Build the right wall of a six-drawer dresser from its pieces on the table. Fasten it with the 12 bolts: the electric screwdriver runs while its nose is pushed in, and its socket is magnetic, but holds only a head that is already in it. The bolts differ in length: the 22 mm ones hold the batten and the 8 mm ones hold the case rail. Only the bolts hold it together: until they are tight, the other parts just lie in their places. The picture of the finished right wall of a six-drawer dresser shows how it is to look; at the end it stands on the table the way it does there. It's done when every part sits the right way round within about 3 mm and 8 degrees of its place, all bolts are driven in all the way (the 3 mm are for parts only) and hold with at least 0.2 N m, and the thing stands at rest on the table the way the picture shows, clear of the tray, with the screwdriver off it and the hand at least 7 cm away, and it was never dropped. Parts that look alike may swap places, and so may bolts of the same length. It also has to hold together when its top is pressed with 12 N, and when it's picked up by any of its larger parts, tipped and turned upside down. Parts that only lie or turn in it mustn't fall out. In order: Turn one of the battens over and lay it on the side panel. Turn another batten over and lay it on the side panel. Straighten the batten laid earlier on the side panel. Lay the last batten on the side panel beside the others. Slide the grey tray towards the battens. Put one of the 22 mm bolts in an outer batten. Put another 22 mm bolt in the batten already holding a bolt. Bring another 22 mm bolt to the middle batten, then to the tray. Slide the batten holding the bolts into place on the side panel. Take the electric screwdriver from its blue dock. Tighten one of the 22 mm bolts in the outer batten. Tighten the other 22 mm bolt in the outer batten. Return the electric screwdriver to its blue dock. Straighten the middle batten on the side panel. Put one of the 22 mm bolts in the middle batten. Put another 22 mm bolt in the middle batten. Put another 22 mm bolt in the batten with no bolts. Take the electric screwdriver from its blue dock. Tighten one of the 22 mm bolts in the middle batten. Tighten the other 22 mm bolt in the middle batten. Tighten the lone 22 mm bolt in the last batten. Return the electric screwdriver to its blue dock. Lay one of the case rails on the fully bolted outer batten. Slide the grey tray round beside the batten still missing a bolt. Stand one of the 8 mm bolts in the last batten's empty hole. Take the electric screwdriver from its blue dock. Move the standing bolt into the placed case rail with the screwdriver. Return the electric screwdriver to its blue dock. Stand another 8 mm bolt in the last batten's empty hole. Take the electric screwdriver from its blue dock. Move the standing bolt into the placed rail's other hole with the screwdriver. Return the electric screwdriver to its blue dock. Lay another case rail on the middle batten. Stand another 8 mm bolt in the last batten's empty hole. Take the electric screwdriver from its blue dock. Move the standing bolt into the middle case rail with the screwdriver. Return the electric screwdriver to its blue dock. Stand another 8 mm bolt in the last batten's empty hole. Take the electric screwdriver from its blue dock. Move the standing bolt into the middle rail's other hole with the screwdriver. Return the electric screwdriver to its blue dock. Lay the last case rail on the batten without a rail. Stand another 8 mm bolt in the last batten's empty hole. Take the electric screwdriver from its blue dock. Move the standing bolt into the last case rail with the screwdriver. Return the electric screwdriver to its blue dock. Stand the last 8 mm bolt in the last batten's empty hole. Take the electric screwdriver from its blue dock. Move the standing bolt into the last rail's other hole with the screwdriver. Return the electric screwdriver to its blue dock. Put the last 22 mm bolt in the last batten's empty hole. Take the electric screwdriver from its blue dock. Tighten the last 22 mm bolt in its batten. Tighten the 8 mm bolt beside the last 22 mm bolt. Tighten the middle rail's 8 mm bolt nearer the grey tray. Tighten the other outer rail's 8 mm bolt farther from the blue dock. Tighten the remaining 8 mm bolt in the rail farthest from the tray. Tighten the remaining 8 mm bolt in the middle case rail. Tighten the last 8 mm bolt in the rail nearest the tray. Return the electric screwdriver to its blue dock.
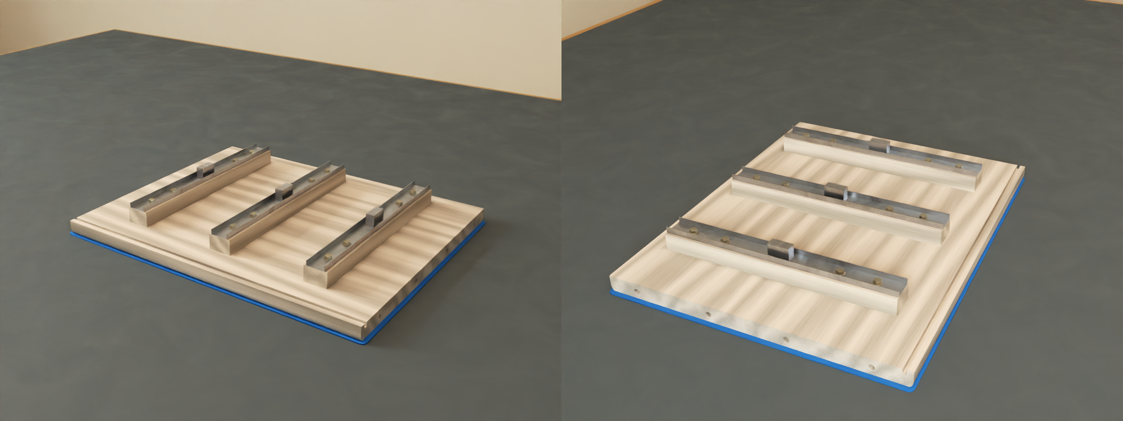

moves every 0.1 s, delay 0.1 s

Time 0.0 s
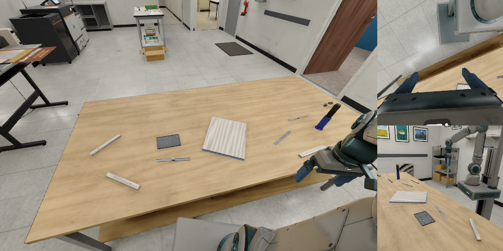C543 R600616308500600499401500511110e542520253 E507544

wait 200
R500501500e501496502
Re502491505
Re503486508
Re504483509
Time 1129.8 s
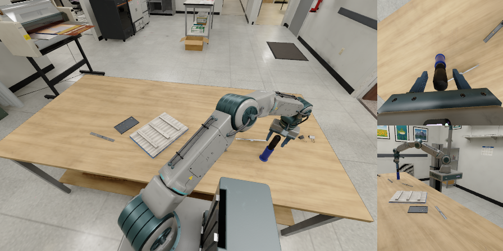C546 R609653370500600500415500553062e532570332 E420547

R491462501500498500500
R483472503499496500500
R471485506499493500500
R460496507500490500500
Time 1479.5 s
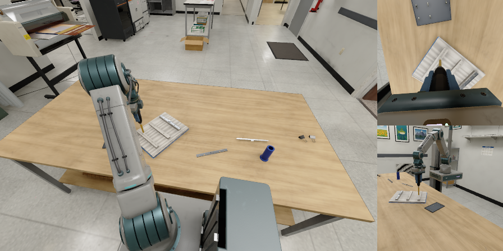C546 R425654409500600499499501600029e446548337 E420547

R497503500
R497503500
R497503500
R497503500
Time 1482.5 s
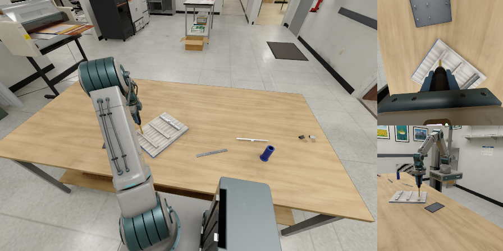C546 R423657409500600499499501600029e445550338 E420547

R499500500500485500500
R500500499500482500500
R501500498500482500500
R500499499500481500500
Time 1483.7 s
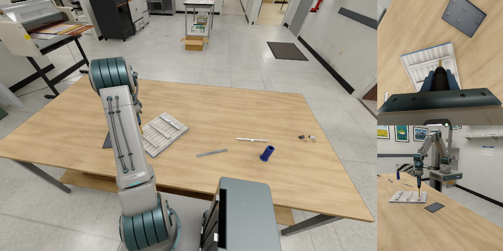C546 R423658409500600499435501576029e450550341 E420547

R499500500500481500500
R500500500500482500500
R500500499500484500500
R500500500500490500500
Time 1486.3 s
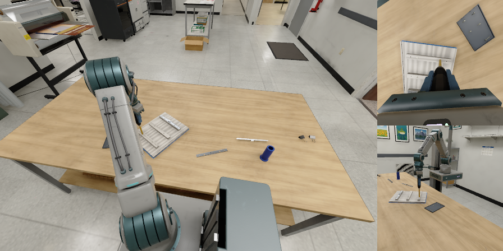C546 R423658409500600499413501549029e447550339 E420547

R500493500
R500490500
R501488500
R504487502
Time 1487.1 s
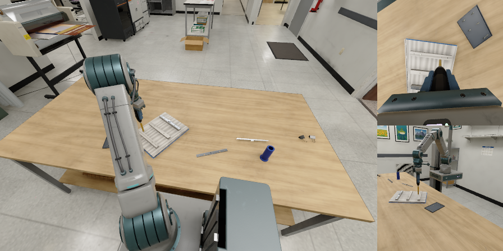C546 R428651410501600499413501549029e452547338 E420547

R543498512
R545499512
R545499513
R546499513
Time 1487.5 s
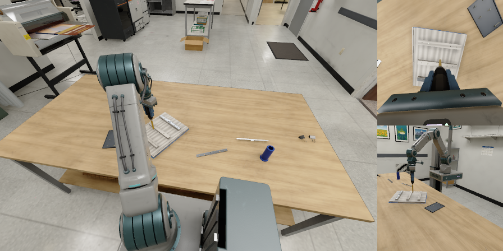C546 R443651415500600499413501549029e457548340 E420547

R546498513
R546498513
R544499513
R541500513
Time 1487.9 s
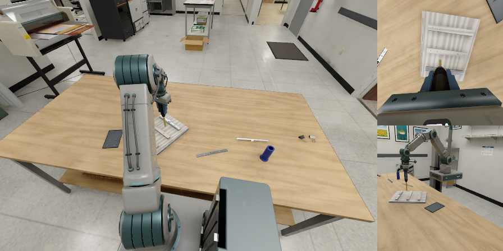C546 R464650421500600499413501549029e467550344 E420547

R536501512e521510509
R528503510
R521504507
R511504503
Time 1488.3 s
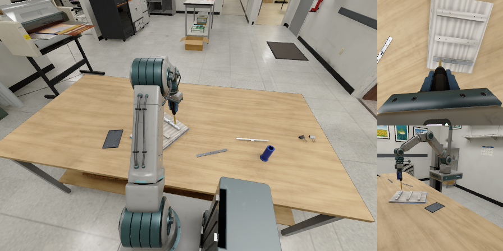C546 R476651425500600499413501549029e473553346 E420547

R505503500
R501502499
hold
R500499500
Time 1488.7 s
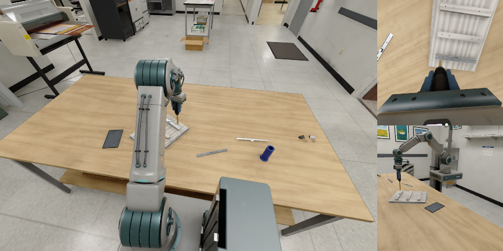C546 R480653426500600499413501549029e475555347 E420547

hold
hold
hold
hold
hold
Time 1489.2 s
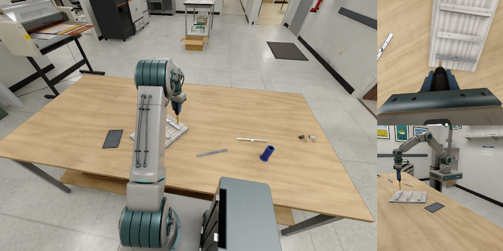C546 R480653426500600499413501549029e475555347 E420547

hold
hold
hold
hold
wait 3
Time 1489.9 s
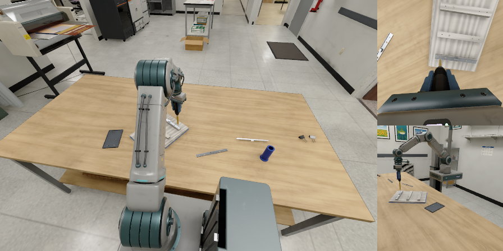C546 R480653426500600499413501549029e475555347 E420547

hold
hold
hold
hold
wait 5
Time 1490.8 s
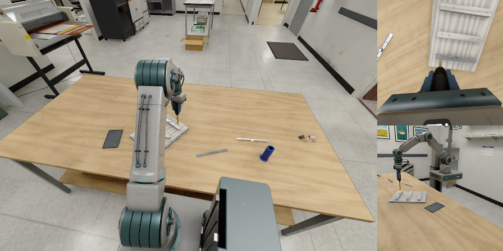C546 R480653426500600499413501549029e475555347 E420547

hold
hold
hold
hold
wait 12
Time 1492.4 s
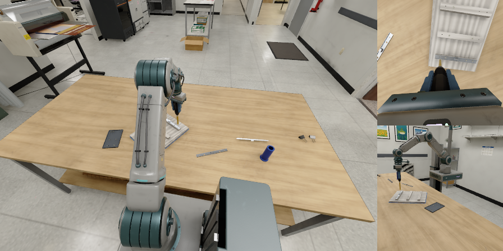C546 R480653426500600499413501549029e475555347 E420547

hold
hold
hold
hold
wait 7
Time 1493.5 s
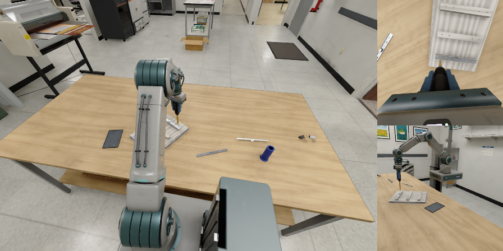C546 R480653426500600499413501549029e475555347 E420547

hold
hold
hold
hold
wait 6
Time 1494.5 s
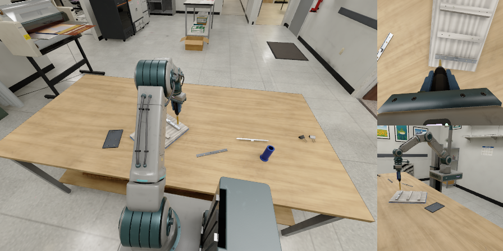C546 R480653426500600499413501549029e475555347 E420547

hold
hold
hold
hold
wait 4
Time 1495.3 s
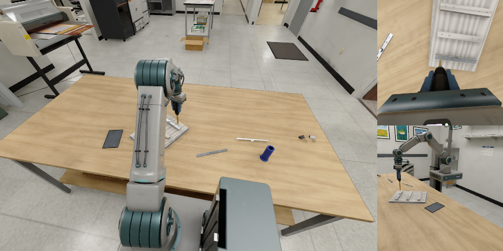C546 R480653426500600499413501549029e475555347 E420547

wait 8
R499500498
R499502496
R498503496
R499502496
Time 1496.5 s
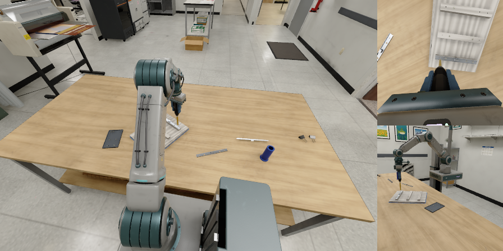C546 R479654425500600499413501549029e475554347 E420547

R499502496
R499502496
R499502497
hold
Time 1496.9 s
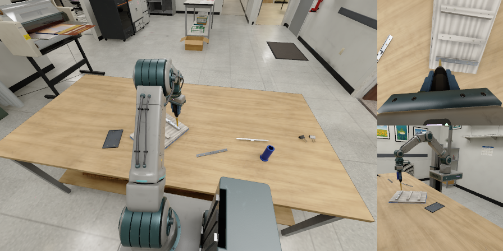C546 R479655424500600499413501549029e474554347 E420547

R500500499
R500501499
hold
R500501499
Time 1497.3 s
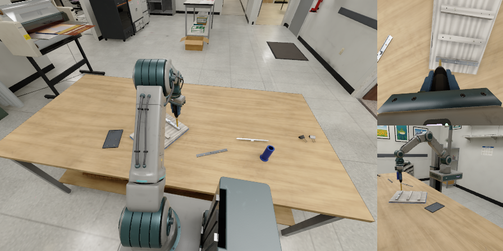C546 R479656424500600499413501549029e474554347 E420547

R500501499
R500501499
R500501500
R500501500
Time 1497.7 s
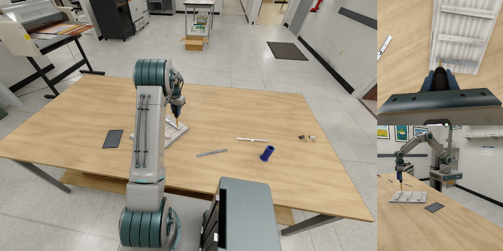C546 R479657423500600499413501549029e474554347 E420547

R500501500
hold
R500499500
hold
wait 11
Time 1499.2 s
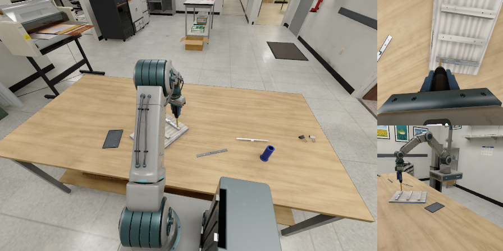C546 R479657423500600499413501549029e474554347 E420547

hold
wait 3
R500500500
R500502500
R499504500
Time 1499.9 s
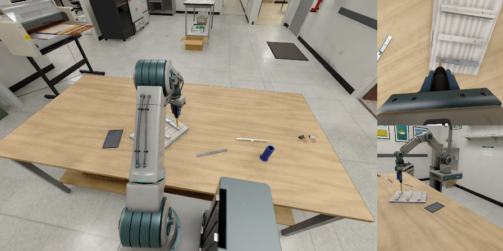C546 R479657424500600499413501549029e474554347 E420547

R499506500
R499506500
hold
hold
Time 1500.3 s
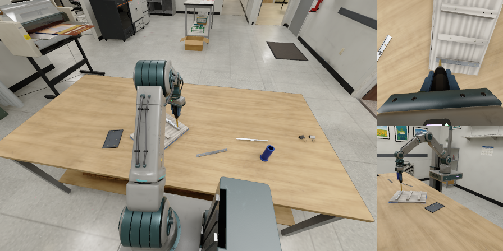C546 R479658424501600499413501549029e474555348 E420547

hold
R500504500
hold
hold
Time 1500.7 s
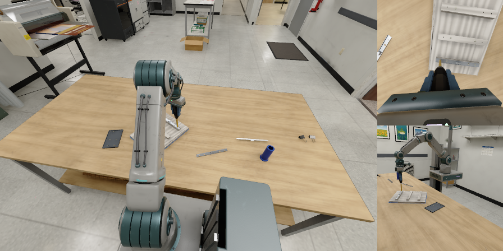C546 R479658424500600499413501549029e474555348 E420547

hold
hold
hold
hold
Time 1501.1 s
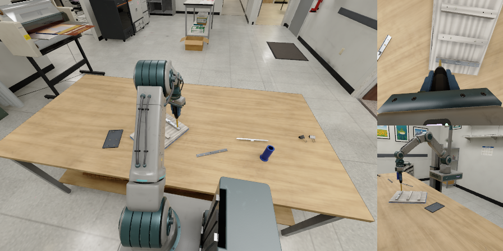C546 R479658424500600499413501549029e474555348 E420547

hold
R500502500
R500500500
R500499500
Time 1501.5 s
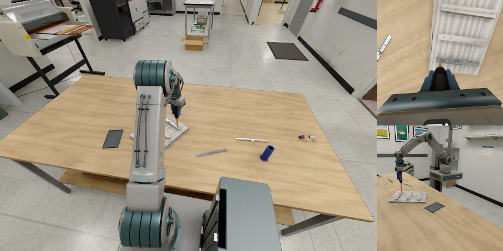C546 R479657424500600499413501549029e474555348 E420547

R500499500
hold
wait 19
R500498499
R500497499
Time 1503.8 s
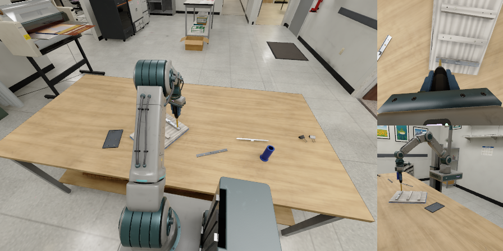C546 R479657423500600499413501549029e474554347 E420547

R500493500
R501489502
R502486504
R503488505
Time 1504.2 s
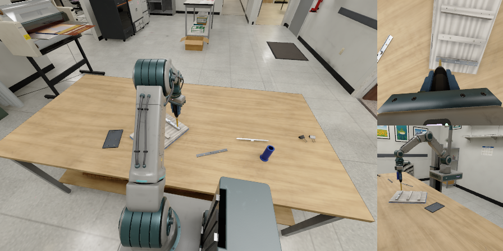C546 R479654424500600499413501549029e474554347 E420547

R503490505
R502493504
R501495503
hold
